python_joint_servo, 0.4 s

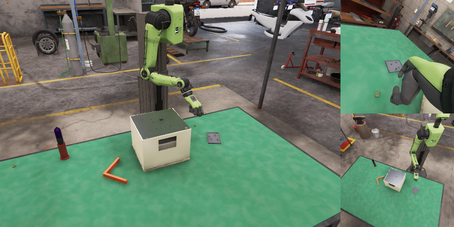R joints -9 9 104 -57 15, 443 -221 97, 3 1 -100, 98 -19 2, 16, tips 17 25 106, 17 69 107, 7 44 75, -10 40 66. Torso joints 849. Base. Camera 1103 -1342 846, -53 69 -49, 79 62 1
arm.servo_j([-0.155, 0.159, 1.811, -1.001, 0.270])
arm.gripper.move(0.016)
arm.move_thumb(0.017, 0.025, 0.106)
arm.move_index(0.017, 0.069, 0.107)
arm.move_middle(0.007, 0.044, 0.075)
arm.move_ring(-0.010, 0.040, 0.066)
torso.move(0.849)
base.move(0.000, 0.000, 0.000)

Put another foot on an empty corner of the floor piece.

arm.servo_j([-0.180, 0.123, 1.664, -0.842, 0.202])
arm.gripper.move(0.017)
